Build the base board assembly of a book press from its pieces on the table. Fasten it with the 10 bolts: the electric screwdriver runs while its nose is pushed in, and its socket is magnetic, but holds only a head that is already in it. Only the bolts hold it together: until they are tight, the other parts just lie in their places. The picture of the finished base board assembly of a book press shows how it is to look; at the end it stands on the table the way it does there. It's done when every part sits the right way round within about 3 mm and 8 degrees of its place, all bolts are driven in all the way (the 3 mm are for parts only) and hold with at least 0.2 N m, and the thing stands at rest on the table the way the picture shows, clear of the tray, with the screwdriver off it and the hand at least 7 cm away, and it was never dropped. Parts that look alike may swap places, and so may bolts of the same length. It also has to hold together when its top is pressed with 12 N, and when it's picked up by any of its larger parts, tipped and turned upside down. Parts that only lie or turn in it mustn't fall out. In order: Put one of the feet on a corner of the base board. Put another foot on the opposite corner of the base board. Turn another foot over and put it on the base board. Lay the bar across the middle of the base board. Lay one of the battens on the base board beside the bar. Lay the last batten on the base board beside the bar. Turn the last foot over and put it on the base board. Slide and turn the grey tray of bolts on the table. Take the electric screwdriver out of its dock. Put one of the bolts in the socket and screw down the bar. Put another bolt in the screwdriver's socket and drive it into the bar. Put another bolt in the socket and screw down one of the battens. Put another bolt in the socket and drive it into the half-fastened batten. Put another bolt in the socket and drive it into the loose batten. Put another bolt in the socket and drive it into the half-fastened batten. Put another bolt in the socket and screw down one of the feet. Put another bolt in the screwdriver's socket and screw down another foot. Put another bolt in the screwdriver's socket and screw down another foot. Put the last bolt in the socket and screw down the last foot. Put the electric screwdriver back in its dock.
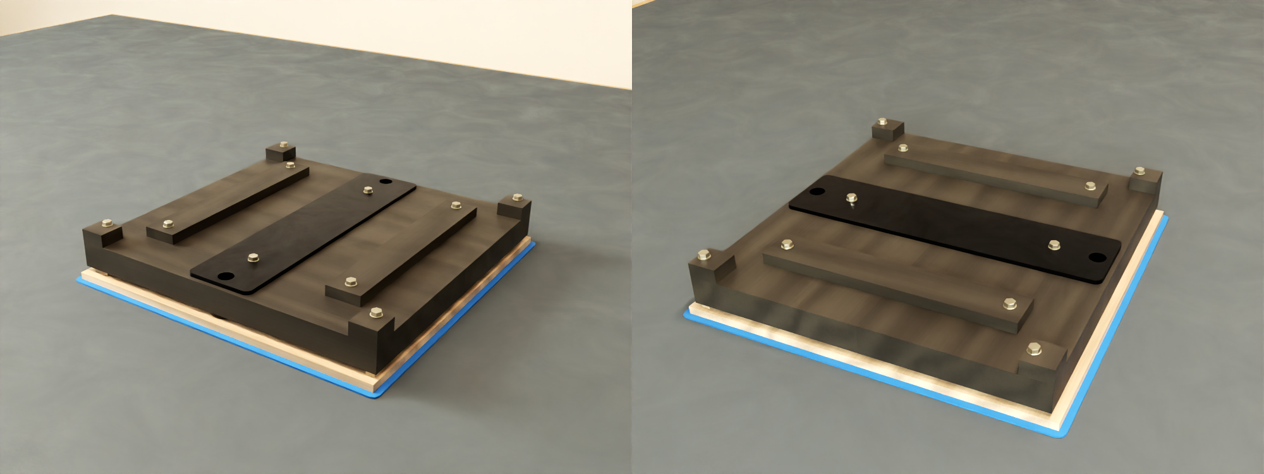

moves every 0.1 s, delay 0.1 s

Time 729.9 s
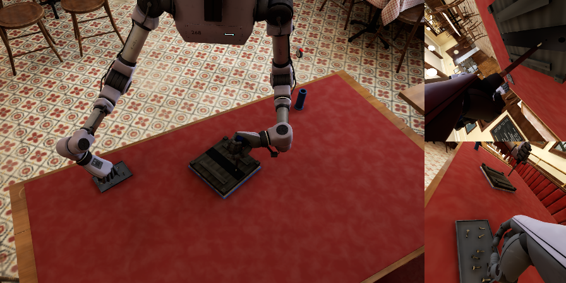C550 R388792443491600502599509485004t515533608i522560609m505543574r489540566l473538559e403721510 L514753439430513430567481429000t535437604i521463568m505463568r489468565l475470562e574735532

hold
Li501493491
hold
hold
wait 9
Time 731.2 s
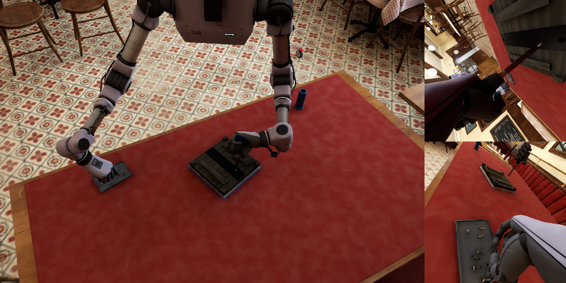C550 R388792443491600502599509485004t515533608i522560609m505543574r489540566l473538559e403721510 L514753439430513430567481429000t535437604i521463568m505463568r489468565l475470562e574735532

hold
hold
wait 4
L500502499
L501504499
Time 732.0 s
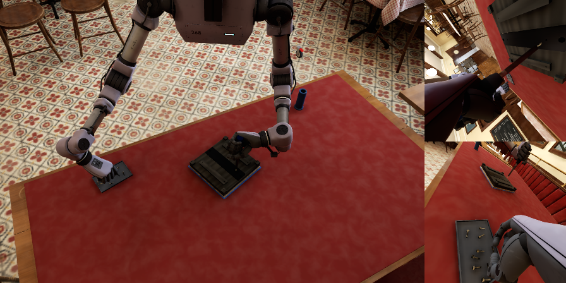C550 R388792443491600502599509485004t515533608i522560609m505543574r489540566l473538559e403721510 L514753439430513430567481429000t535437604i521463568m505463568r489468565l475470562e574735532

L501505499
L501504499
L500503500
L500503500
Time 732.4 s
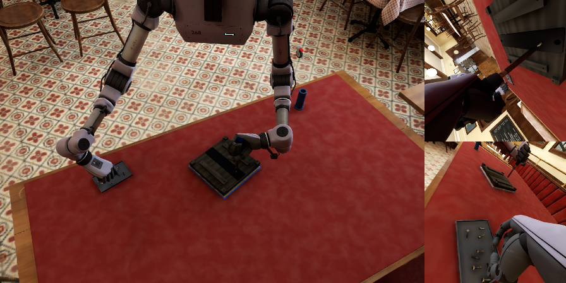C550 R388792443491600502599509485004t515533608i522560609m505543574r489540566l473538559e403721510 L514755439430513430567481429000t535437604i521463568m505463568r489468565l475470562e574735531

hold
L500501500
L500501500
L500502500m500492488
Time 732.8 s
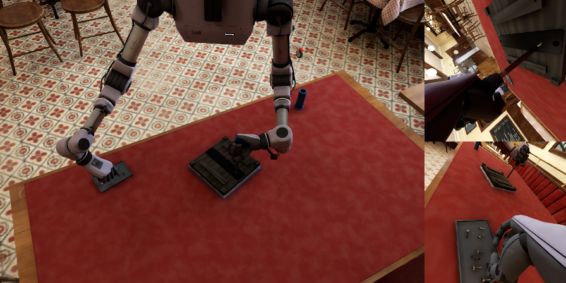C550 R388792443491600502599509485004t515533608i522560609m505543574r489540566l473538559e403721510 L514756439430513430567481429000t535437604i521463568m505463568r489468565l475470562e573735531

L500502500
L500502499
L500503499
L500503500
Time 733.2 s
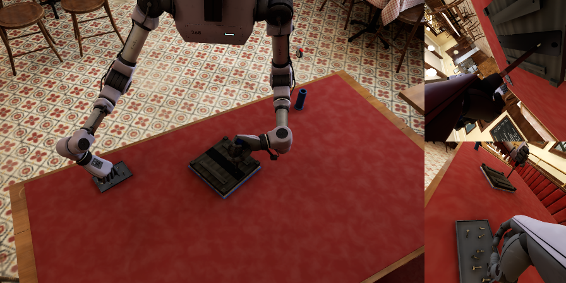C550 R388792443491600502599509485004t515533608i522560609m505543574r489540566l473538559e403721510 L514757439430513430567481429000t535437604i521463568m505463568r489468565l475470562e573735531

L500502500
hold
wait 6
L500501500
L500503500
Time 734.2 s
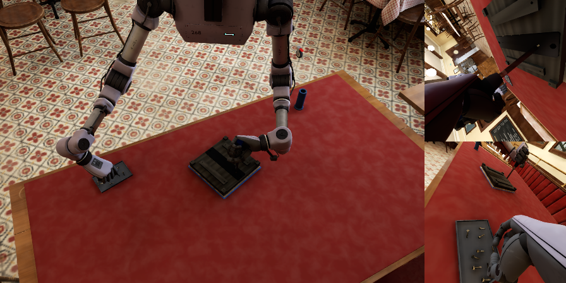C550 R388792443491600502599509485004t515533608i522560609m505543574r489540566l473538559e403721510 L514758439430513430568481429000t535437604i521463568m505463568r489468565l475470562e573735531

L500505500
L500506500
hold
hold
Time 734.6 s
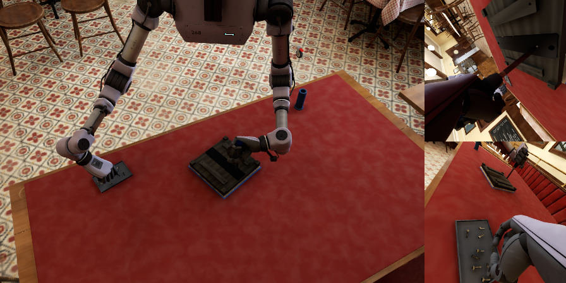C550 R388792443491600502599509485004t515533608i522560609m505543574r489540566l473538559e403721510 L514759439430514430567481429000t535437604i521463568m505463568r489468565l475470562e573735531

hold
hold
hold
L501504501
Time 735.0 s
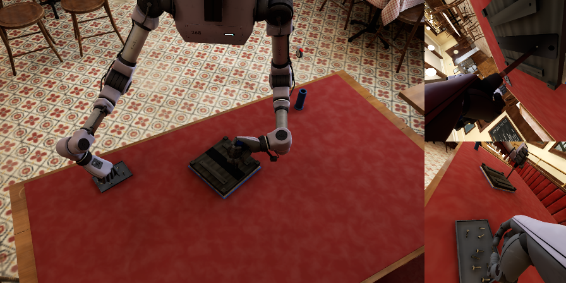C550 R388792443491600502599509485004t515533608i522560609m505543574r489540566l473538559e403721510 L514759439430514430567481429000t535437604i521463568m505463568r489468565l475470562e573735531

L501505501
hold
hold
hold
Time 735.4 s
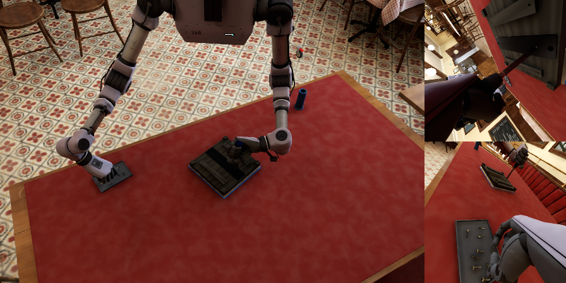C550 R388792443491600502599509485004t515533608i522560609m505543574r489540566l473538559e403721510 L514760438430514430568481429000t535437604i521463568m505463568r489468565l475470562e573735531

L500504501
hold
hold
hold
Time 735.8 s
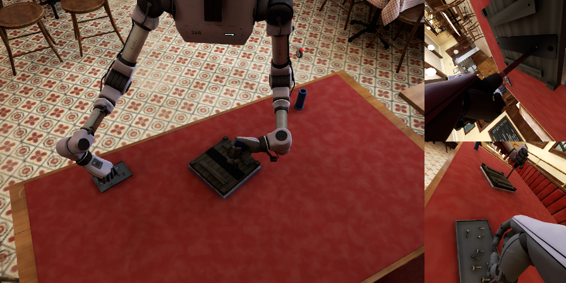C550 R388792443491600502599509485004t515533608i522560609m505543574r489540566l473538559e403721510 L514760438430514430568481429000t535437604i521463568m505463568r489468565l475470562e572735531

L501504501
hold
Lm500492487
hold
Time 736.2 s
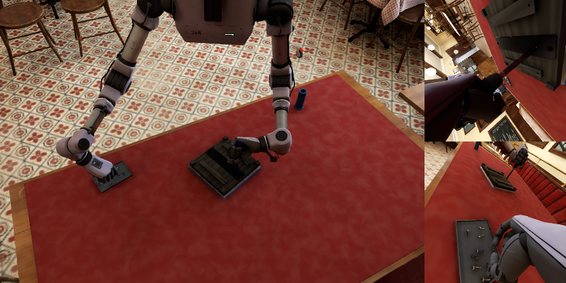C550 R388792443491600502599509485004t515533608i522560609m505543574r489540566l473538559e403721510 L514760438430514430568481429000t535437604i521463568m505463568r489468565l475470562e572735531

L500504502
hold
L501504501
L501504501
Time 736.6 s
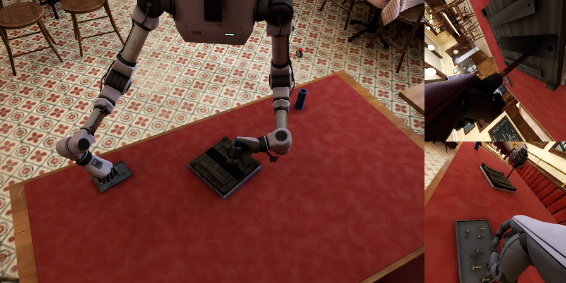C550 R388792443491600502599509485004t515533608i522560609m505543574r489540566l473538559e403721510 L514760439430514430568481429000t535437604i521463568m505463568r489468565l475470562e572735531

hold
hold
L501505501
hold
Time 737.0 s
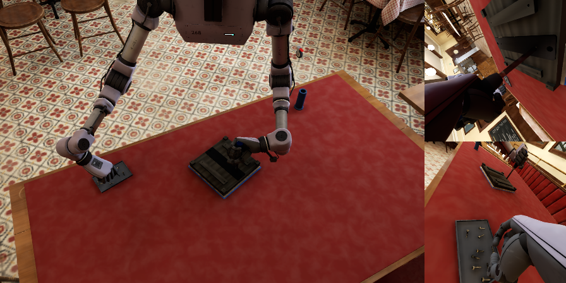C550 R388792443491600502599509485004t515533608i522560609m505543574r489540566l473538559e403721510 L514760438430514430568481429000t535437604i521463568m505463568r489468565l475470562e572735531

hold
hold
hold
hold
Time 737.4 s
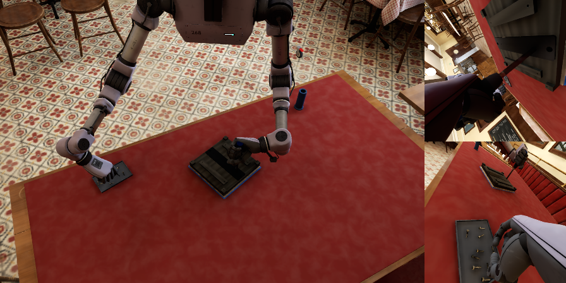C550 R388792443491600502599509485004t515533608i522560609m505543574r489540566l473538559e403721510 L514760438430514430568481429000t535437604i521463568m505463568r489468565l475470562e572735531

hold
hold
hold
hold
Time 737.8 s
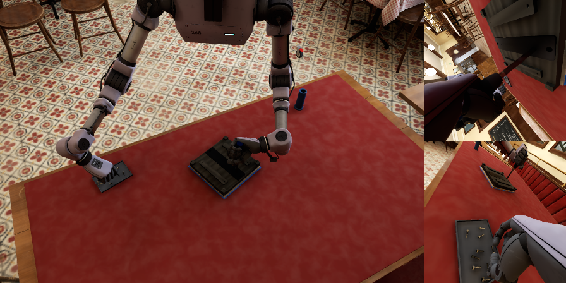C550 R388792443491600502599509485004t515533608i522560609m505543574r489540566l473538559e403721510 L514760438430514430568481429000t535437604i521463568m505463568r489468565l475470562e572735531

L500504502
hold
L501504501
L501504501
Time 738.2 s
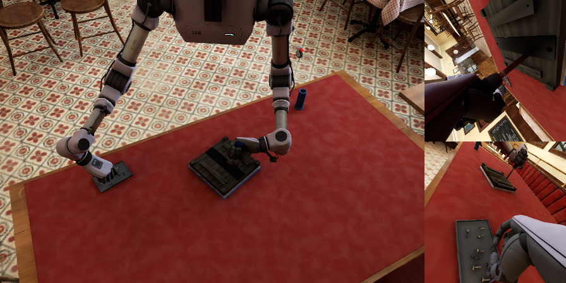C550 R388792443491600502599509485004t515533608i522560609m505543574r489540566l473538559e403721510 L514761438430514430568481429000t535437604i521463568m505463568r489468565l475470562e572735531

hold
hold
L501505501
Lm500492488
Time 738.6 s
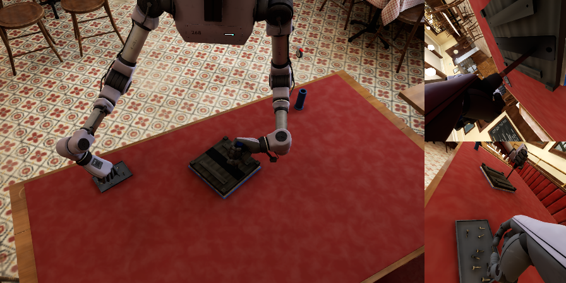C550 R388792443491600502599509485004t515533608i522560609m505543574r489540566l473538559e403721510 L514761438430514430568481429000t535437604i521463568m505463568r489468565l475470562e572735531

hold
hold
hold
hold
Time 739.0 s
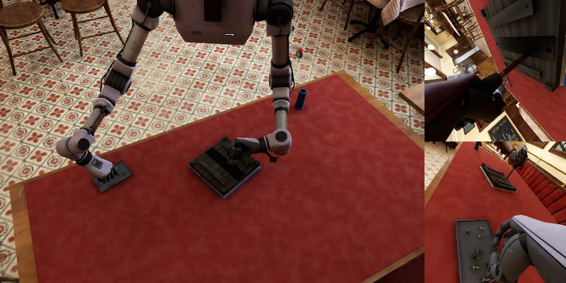C550 R388792443491600502599509485004t515533608i522560609m505543574r489540566l473538559e403721510 L514761438430514430568481429000t535437604i521463568m505463568r489468565l475470562e572735531

hold
Ll498490485
hold
hold
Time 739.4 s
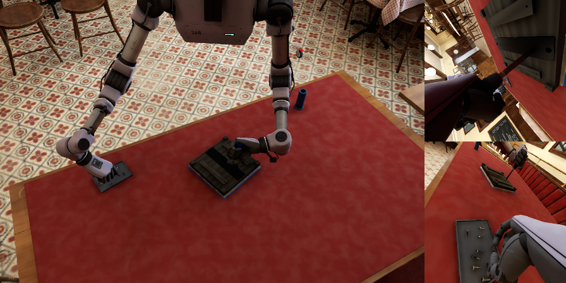C550 R388792443491600502599509485004t515533608i522560609m505543574r489540566l473538559e403721510 L514761438430514430568481429000t535437604i521463568m505463568r489468565l475470562e572735531

hold
L501504502
hold
hold
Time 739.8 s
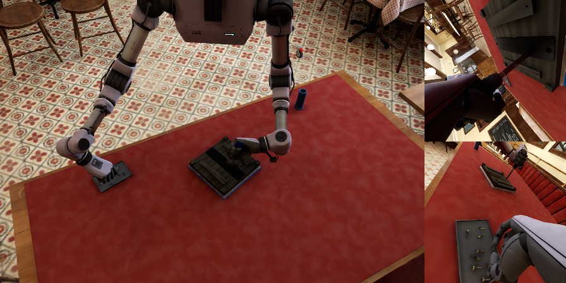C550 R388792443491600502599509485004t515533608i522560609m505543574r489540566l473538559e403721510 L514761438430514430568481429000t535437604i521463568m505463568r489468565l475470562e572735531

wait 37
Ll498490484
hold
hold
hold
hold
hold
hold
hold
hold
hold
hold
hold
hold
R501502502
R501507505500498500500
R501512507500496500500
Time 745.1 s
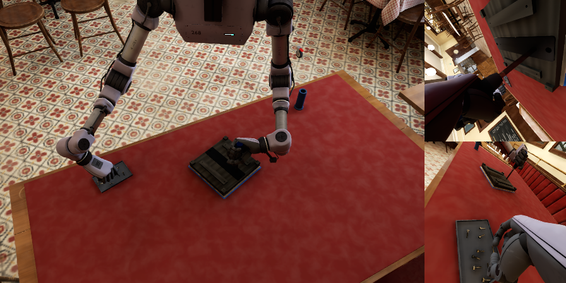C550 R388793444491600502599509486004t515533608i522560609m505543574r489540566l473538559e403721510 L514761438430514430568481429000t535437604i521463568m505463568r489468565l475470562e572735531

R501514507500496500500 L501504501
R502514507500497500500
R501512504
R500510502
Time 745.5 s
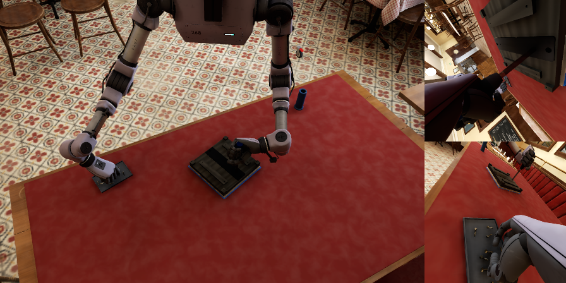C550 R388799446491600501599509491004t515533608i522560609m505543574r489540566l473538559e405721510 L514761438430514430568481429000t535437604i521463568m505463568r489468565l475470562e572735531

R500507500
R500505501
R500504500
R500503500t500502500i500498500
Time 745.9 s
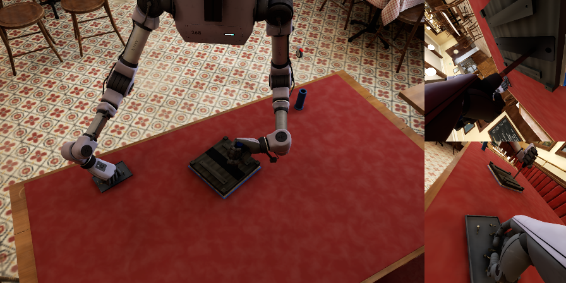C550 R388802447491600501599509491004t515533608i522560609m505543574r489540566l473538559e406721508 L514761438430514430568481429000t535437604i521463568m505463568r489468565l475470562e572735531

Rt500504501i500495500
R501502501
Rt500503501i500496501
Rt500503500i500496500
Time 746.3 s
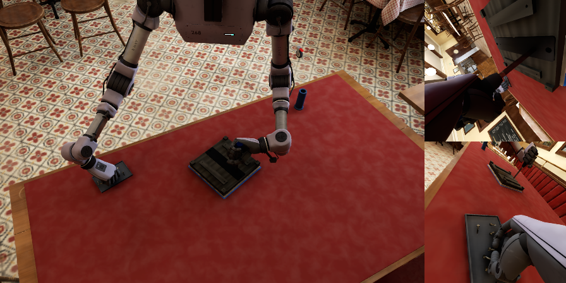C550 R388802446491600501599509491000t516537608i522555609m505543574r489540566l473538559e406721507 L514761438430514430568481429000t535437604i521463568m505463568r489468565l475470562e572735531

Rt500503500i500496501
Rt500504500i500496501 Ll498490485
Rt500499500i500500501
Rt501504497i500497497m500500499r500500499l500500499
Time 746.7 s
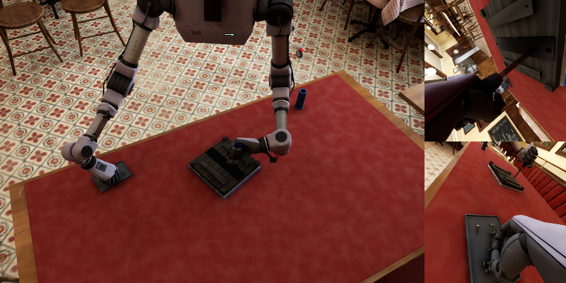C550 R388802446491600501599509491000t515539609i521551610m505543574r489540566l473538559e406721507 L514761438430514430568481429000t535437604i521463568m505463568r489468565l475470562e572735531

Rt501506497i500495497m500500498r500500497l500500498
Rm500500497
Rt501507498i499494497m500500497r500500497l500500498
R500501501t501504498i500495497 Lr499492487
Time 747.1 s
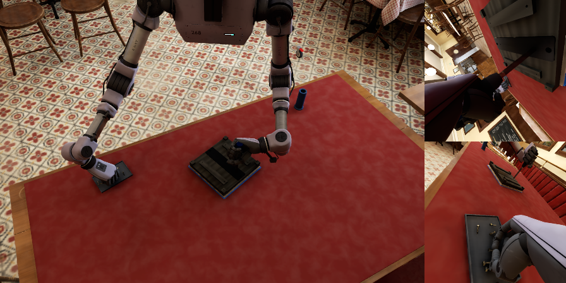C550 R388802446491600501599509491000t515540608i521551609m505543571r489540563l473538557e406721507 L514761438430514430568481429000t535437604i521463568m505463568r489468565l475470562e572735531

Rt501503499
hold
Rr500500501
Li501493490
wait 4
Rm500500501
hold
hold
R500499501 L501503502r499492486
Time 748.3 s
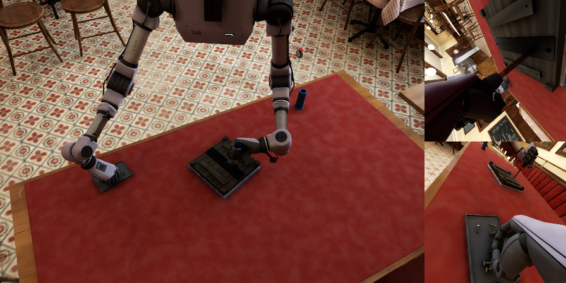C550 R388802446491600501599509491000t515540608i521551609m505543571r489540563l473538556e406721507 L514761438430514430568481429000t535437604i521463568m505463568r489468565l475470562e572735531

R500497501 L501500502
R500493501 L501497502
R500489501t502502499 L501495501
R500484501 L500493501
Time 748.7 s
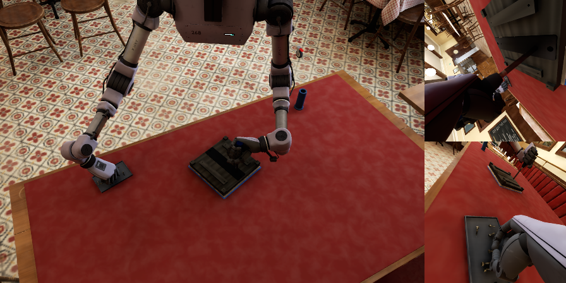C550 R388800446491600501599509491000t515540608i521551609m505543571r489540563l473538556e405721509 L514760439430514430568481429000t535437604i521463568m505463568r489468565l475470562e572735531

R500478500 L500489500
R503472497501501499500 L500487499
R512467494504505496500 L498483498499501501500
R523467489508510492500 L496479497498502503500
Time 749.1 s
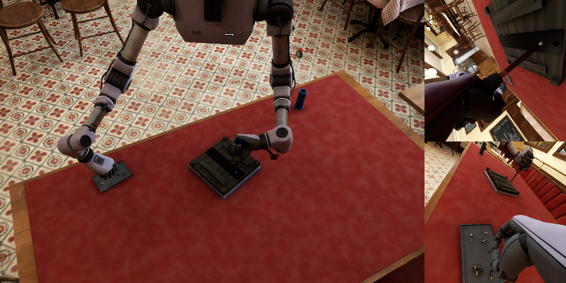C550 R390789446492600503599508490000t515540608i521550609m505543571r489540563l473538556e403722513 L514755439430513430567481429000t535437604i521463568m505463568r489468565l475470562e573735531

R535475483513514488500 L493476495496502505500
R543481479515517485500 L491474493494502507500
R547484478516519483500 L489472492493503508500
R545487479517519484500 L487472492493504509500
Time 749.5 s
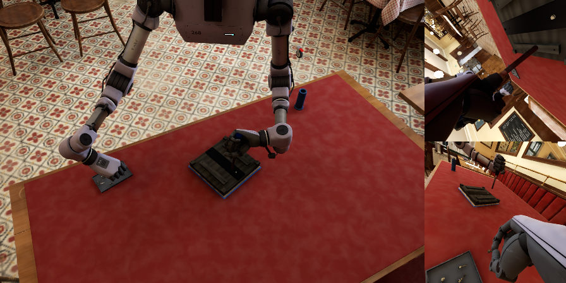C550 R406778439513597521594494468000t515540608i521550609m505543571r489540563l473538556e405721508 L510744436427501432567481428000t535437604i521463568m505463568r489468565l475470562e571735529

R545488479517519484500 L487472491493504509500
R546487479516520484500 L487471490492504509500
R546487480516520484500 L487471490492504510500
R546487481517520483500 L486472491492504510500
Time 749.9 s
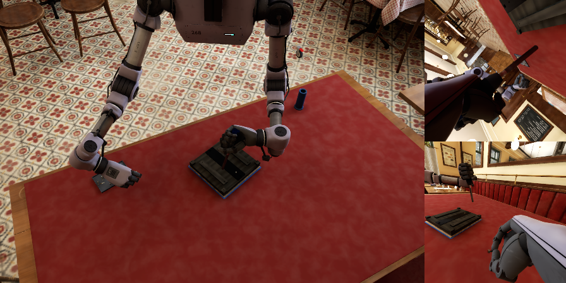C550 R427772431543583535578485440000t515540608i521550609m505543571r489540563l473538556e412721500 L505731433424483437565482426000t535437604i521463568m505463568r489468565l475470562e566736523

R546487480517520483500 L486471490493503509500
R545487481516520484500 L486471490493503509500
R546489483516520484500 L486471490492504509500
R546490484516520484500 L487473491493504509500
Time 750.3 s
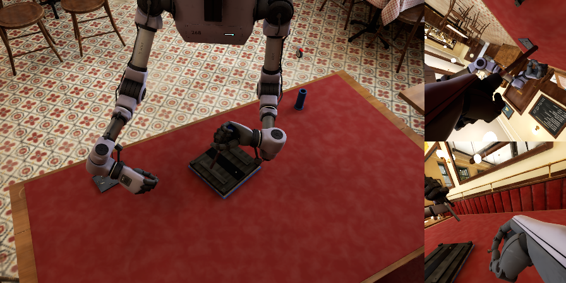C550 R448766422572559536553487416000t515540608i521550609m505543571r489540563l473538556e419723499 L499718429425465444564483425000t535437604i521463568m505463568r489468565l475470562e558736516

R547489484516520484500 L488475491494503508500
R545489484516519485500 L489479492494503507500
R539491486514517487500t502503500 L492483494495502505500
R533492488511514489500 L494486495496501504500i501493491
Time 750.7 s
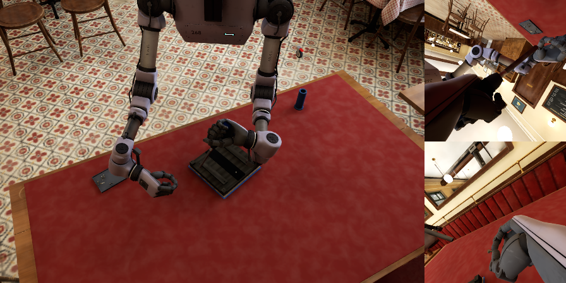C550 R469760415591532524526500403000t515540608i521550609m505543571r489540563l473538556e430729504 L494707426427451452562483423000t535437604i521463568m505463568r489468565l475470562e551734508

R524495493507510492500 L495491497498501503500
R514497496504506495500 L496494498499501502500
R506498498502503498500
hold
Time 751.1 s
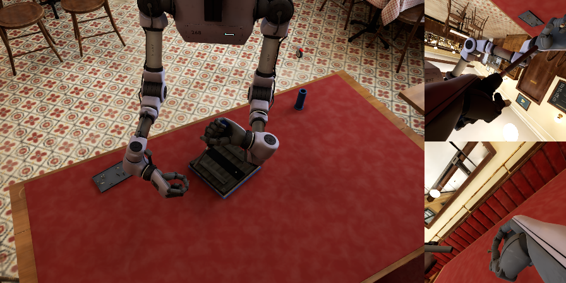C550 R478757411597520515514508401000t516540608i521550609m505543571r489540563l473538556e438731508 L492703425429446455562483423000t535437604i521463568m505463568r489468565l475470562e547733505

hold
Ri500495496
hold
hold
hold
hold
Ll498490484
Rt501502499
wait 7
Lr499493485
hold
hold
hold
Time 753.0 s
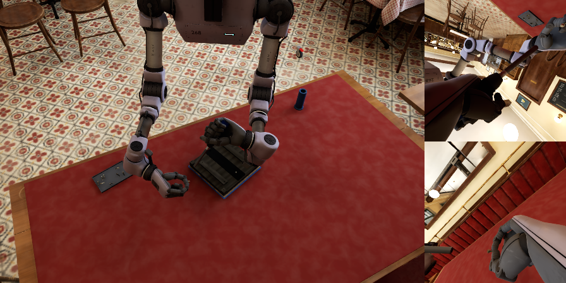C550 R478757411597521515513508401000t515540608i521550609m505543571r489540563l473538556e439731508 L492703425429447455562483423000t535437604i521463568m505463568r489468564l475470562e547733505

hold
hold
hold
hold
hold
Lr499492486
hold
hold
hold
Ll498490485
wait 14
R501500500499503500500 L498501501499500498500
R503500500498506500500 L496504502497499495500
R505501502496510499500 L492508505495498491500
R507501502494514499500 L488512507493498488500r499492487
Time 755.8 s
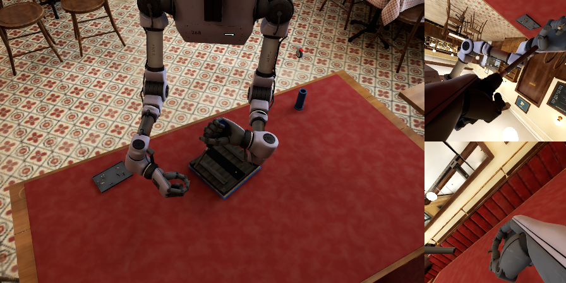C550 R479757411597521508507506400000t515540608i521550609m505543571r489540563l473538556e440732510 L491705425427449456562477425000t535437604i521463568m505463568r489468564l475470562e548733505

R508502503493516499500 L486513508492498487500
R508501503493516498500 L487512508492498487500
R507498504495512499500 L489509507493499489500
R506494505497507499500 L492507504495499492500
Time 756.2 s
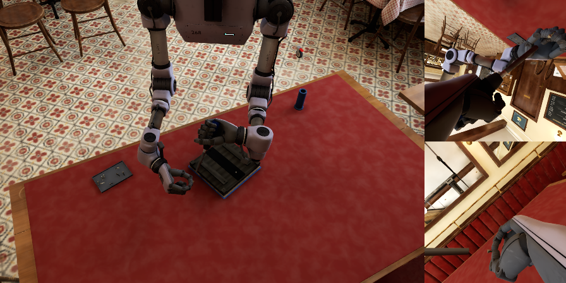C550 R482758412597519484485496401000t515540608i521550609m505543571r489540563l473538556e447735521 L485710429419458459558458431000t535437604i521463568m505463568r489468565l475470562e546734508

R504491505498503499500 L496503502
R504490506
R502494505 L500500500500500499500
R501497501500500500500
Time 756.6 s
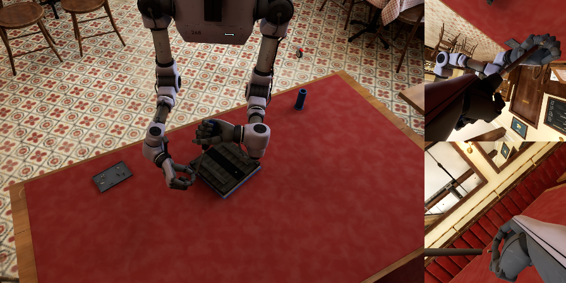C550 R484754414596518480480494402000t515540608i521550609m505543571r489540563l473538556e452736527 L483712430418460459556453432000t535437604i521463568m505463568r489468565l475470562e545734510

hold
hold
hold
hold
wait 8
